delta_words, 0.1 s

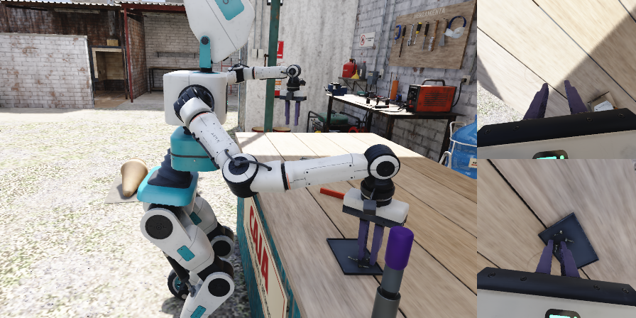R 332 456 655, 10 99 12, -77 0 64, 16. L 287 313 1594, 5 100 2, 82 -3 -57, 39. Base. Camera 479, 1 31 95, 100 -3 0

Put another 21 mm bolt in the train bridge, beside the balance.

R left 1 down 4 away 1 cw 1 L right 0 B500500500
